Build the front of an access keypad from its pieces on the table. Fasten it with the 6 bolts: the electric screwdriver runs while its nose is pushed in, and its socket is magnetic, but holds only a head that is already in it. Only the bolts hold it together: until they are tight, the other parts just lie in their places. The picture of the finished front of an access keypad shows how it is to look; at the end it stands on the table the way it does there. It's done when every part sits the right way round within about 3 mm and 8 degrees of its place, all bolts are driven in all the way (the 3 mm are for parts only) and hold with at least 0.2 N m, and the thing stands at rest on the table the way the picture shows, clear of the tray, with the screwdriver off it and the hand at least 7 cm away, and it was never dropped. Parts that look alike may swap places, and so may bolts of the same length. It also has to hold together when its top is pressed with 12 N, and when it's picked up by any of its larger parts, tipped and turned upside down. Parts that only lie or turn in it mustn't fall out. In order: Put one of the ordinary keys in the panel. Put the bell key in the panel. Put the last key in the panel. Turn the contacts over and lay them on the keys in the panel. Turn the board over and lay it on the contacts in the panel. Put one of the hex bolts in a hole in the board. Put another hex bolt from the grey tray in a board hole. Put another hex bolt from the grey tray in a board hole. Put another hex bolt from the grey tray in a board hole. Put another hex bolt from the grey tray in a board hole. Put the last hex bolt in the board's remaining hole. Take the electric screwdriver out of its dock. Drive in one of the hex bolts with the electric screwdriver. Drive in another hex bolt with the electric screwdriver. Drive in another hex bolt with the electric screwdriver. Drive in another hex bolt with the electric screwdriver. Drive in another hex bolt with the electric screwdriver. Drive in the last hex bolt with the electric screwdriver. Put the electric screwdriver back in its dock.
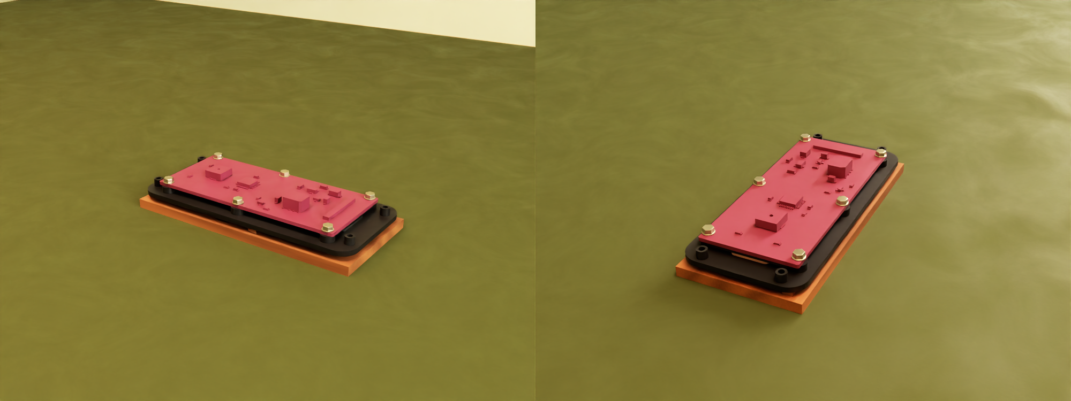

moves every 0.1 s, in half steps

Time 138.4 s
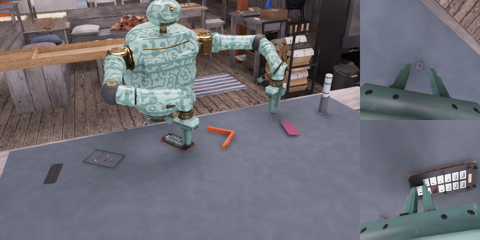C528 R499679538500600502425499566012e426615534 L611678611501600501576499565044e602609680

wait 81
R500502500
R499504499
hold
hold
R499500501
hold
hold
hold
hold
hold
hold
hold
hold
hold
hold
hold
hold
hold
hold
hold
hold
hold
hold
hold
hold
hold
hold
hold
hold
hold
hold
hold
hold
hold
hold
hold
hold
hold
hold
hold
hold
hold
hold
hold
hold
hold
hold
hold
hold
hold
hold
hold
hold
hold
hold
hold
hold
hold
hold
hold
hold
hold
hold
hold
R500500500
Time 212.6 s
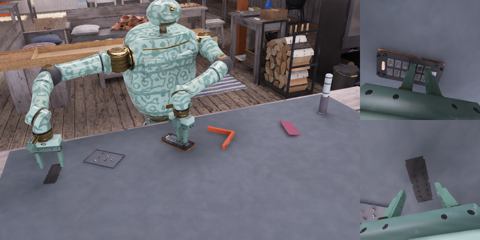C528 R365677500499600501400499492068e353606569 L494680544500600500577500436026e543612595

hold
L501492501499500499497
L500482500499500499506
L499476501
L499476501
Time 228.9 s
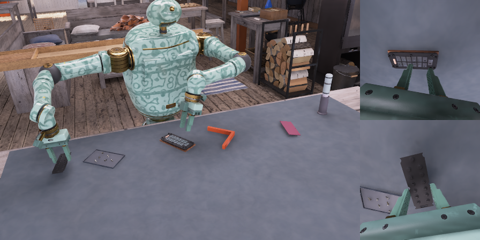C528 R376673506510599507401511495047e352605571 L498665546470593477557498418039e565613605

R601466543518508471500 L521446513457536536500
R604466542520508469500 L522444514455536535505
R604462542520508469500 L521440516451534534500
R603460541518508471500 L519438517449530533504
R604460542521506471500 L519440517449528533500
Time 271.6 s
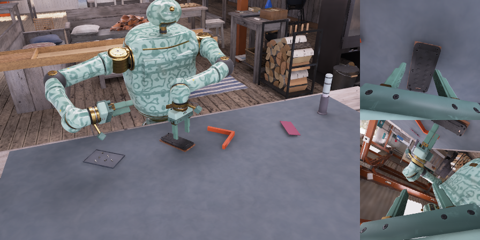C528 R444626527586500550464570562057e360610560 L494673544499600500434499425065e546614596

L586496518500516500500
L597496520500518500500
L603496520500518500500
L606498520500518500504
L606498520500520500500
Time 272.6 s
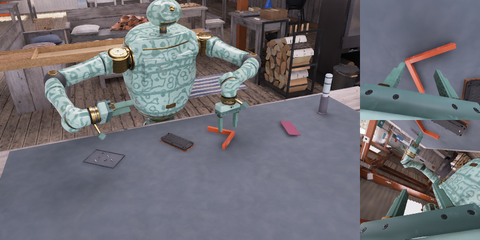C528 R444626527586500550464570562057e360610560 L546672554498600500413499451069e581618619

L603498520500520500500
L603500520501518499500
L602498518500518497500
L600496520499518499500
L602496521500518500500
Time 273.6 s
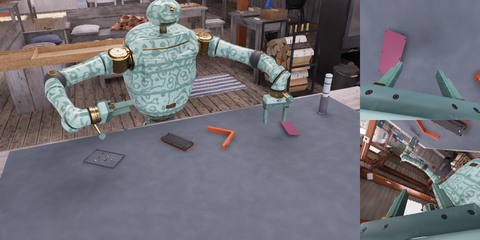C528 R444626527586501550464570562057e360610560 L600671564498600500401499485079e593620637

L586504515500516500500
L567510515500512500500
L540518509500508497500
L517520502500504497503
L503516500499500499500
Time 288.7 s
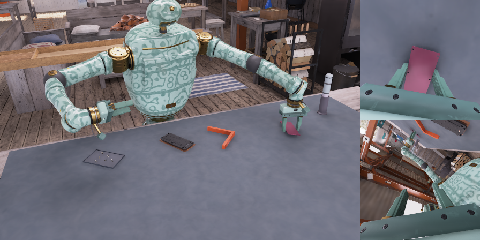C528 R444626527586500550464570562057e360610560 L618684564499600501400499495055e588623629

L500466500
L500440503
L502418504
L500406503
L499410501
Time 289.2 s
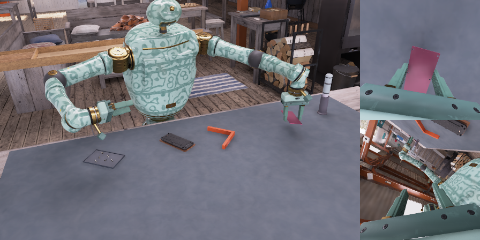C528 R444626527586500550464570562057e360610560 L618667564500600500400500495055e590617631

L497434500
L497460500
L499482499
hold
hold
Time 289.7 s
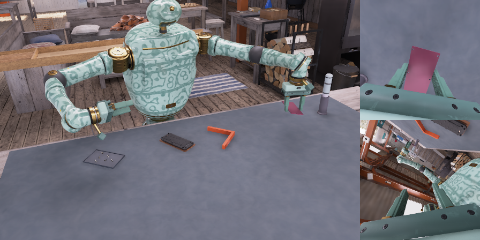C528 R444626527586500550464570562057e360610560 L618658564499600501400499495055e590612630

hold
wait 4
L499500501
L493502493499500499500
L482506478497498497500
L471512461494498495500
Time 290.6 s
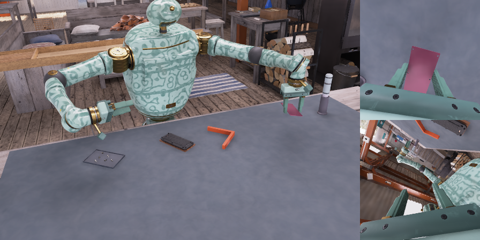C528 R444626527586501550464570562057e360610560 L615659561501600499400501494055e590613629

L466516445491496492500
L471514436489492488500
L482508430485490484500
L493498421482490478500
L495484407477496472500
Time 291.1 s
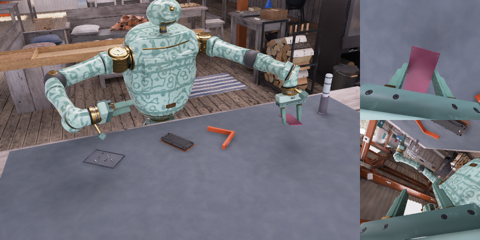C528 R445626527586501550464570562057e360610560 L610661542515598488402513486055e582614619

L485466390470506465500
L463444376462520458500e467482468
L441428380459534458500
L425424401460542464500e510480507
L418426424460548470500e528472523
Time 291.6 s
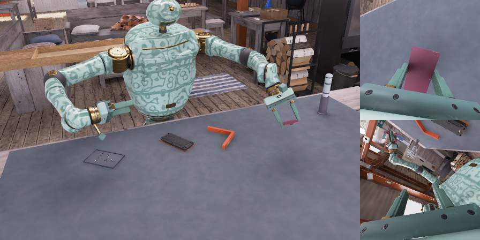C528 R444626527586500550464570562057e360610560 L597646513538579451410543501055e576609612

L412428443460554475500e536458532
L407430460462554482500e536446535
L404440476465554488500e530440535
L404450487468554490500e522436533
L406452497470552495500e513432528
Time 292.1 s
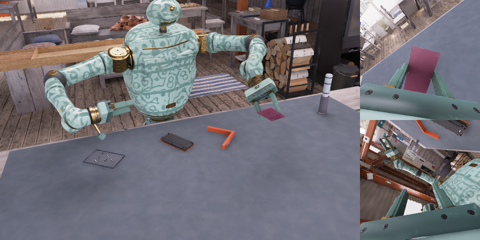C528 R444626527586500550464570562057e360610560 L573631505515553416424560524055e583595620

L405460507472550499500e506436524
L410468513475546501500e501446520
L416472519479542503500e502464515
L422482524483540504500e509490514
L428488524485538502500e515510513
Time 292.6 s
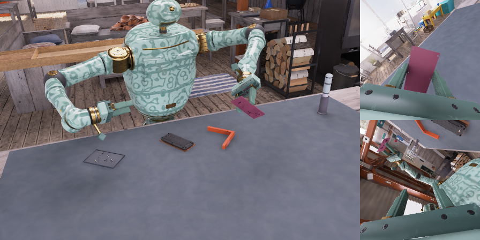C528 R444626527586500550464570562057e360610560 L551624509480535408436566539055e584585625

L426484528485536505500
L423486535483536507500e521540513
L423490538483538507500
L419494546485540508500
L418498553485542511500
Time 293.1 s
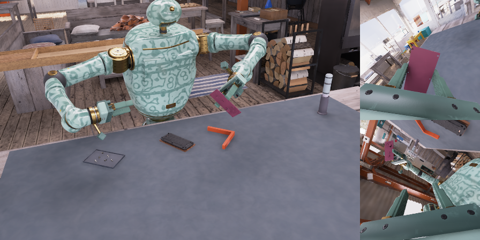C528 R444626527586500550464570562057e360610560 L530622519449521416447569549055e589595628

L420500557485542511500e512588513
L427504558486540509500
L438508557489534509500e501584511
L446512554491532510500
L453512549493528510500
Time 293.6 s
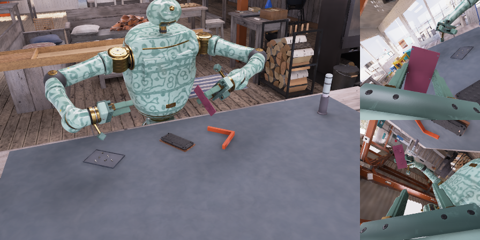C528 R444626527586500550464570562057e360610560 L513625533424508436458570558055e590616631

L457510548495524509500e492558509
L464508543495522506500
L472510537496518504500
L479508529496514504500e492536506
L483506522497510503500
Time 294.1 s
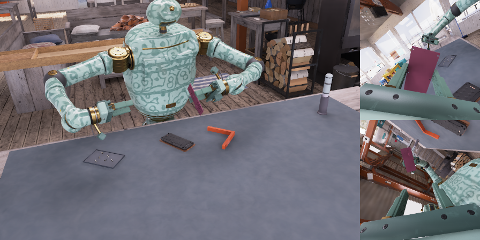C528 R444626527586500550464570562057e360610560 L505627543414502449465570562055e588628633

L491504513499508501500
L496500507
hold
hold
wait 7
R507500501
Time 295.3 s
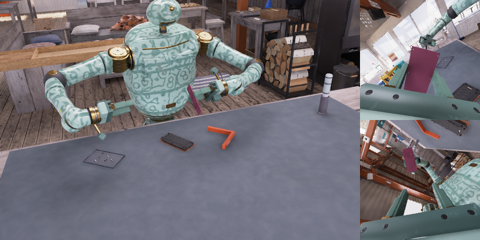C528 R444626527586500550464570562057e360610560 L504628544413501451466570562055e588629633

R520500505500500500505
R541502508
R566504508
R586506509
R598510510
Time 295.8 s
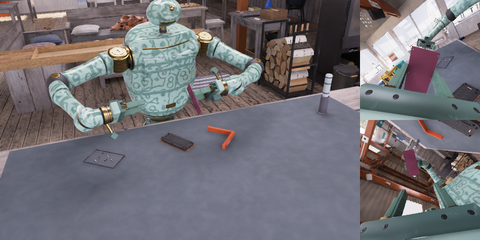C528 R458627529586500551463570561062e365613555 L504628544413501451466570562055e588629633

R604512510
R607514510500502500505
R607512510
R605510511e563518463
R597506514
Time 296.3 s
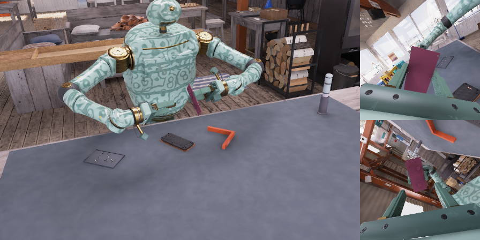C528 R486630531586500551464570562067e380619545 L504628544413501451466570562055e588629633

R590504519
R571504520
R546500517499500499503
R522498512
R507498507500502500495
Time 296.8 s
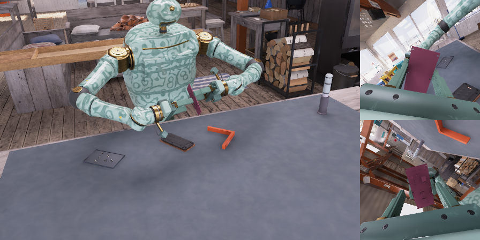C528 R502631536586500551464570561070e391622541 L505628544413501451466570562055e588629633

hold
hold
hold
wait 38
R504500504500502497500
R509500508503508494503
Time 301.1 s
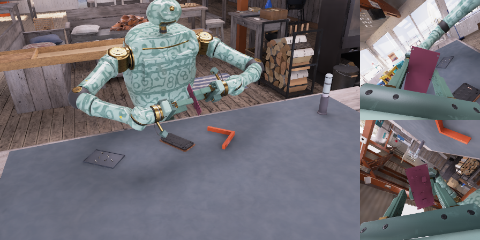C528 R502631536587499550465570562065e390622541 L504628544413501451466570562055e588629633

R519500515508514488500
R525502520510518482497
R525502517506514487500
R519498512503506494500
R512496508
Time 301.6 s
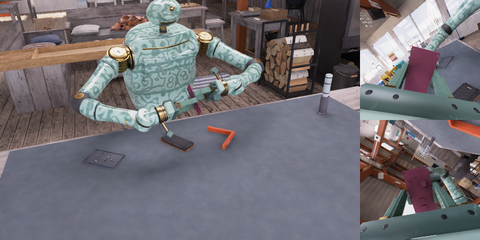C528 R508631540591488540479569569064e390629543 L504628544413501451466570562055e588629633

hold
hold
R500498500500500500495
hold
R499500501500500500495
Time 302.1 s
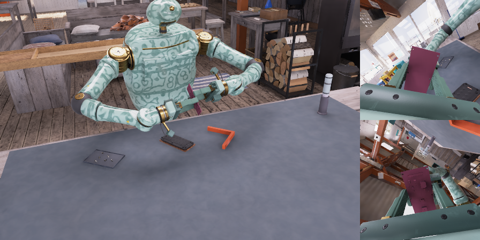C528 R509631540591488540479569569059e391629543 L505628544413501451466570562055e588629633

R499500501
R499500501500500500495
hold
R499500501500500500495
hold
R499498501500500500504
hold
hold
R499500501
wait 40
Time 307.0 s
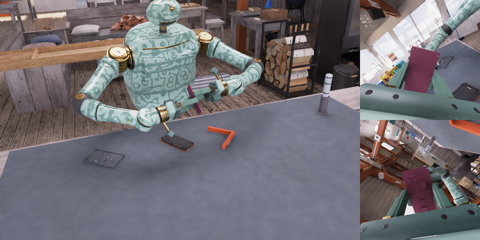C528 R509631540591488540479569569055e391630543 L504628544413501451466570563055e588629633

L500498500499498501514
L500498500499498501511
L500498503500500500500
R497498500
R493498499 L499500501
